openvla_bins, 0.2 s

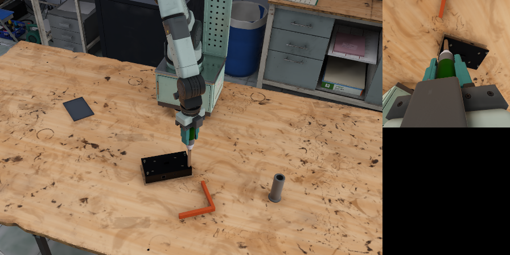R -5 36 1424, -2 75 66, -73 43 -52, 34. Camera 1161, 3 -75 -66

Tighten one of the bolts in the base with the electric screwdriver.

128 128 129 128 128 128 64
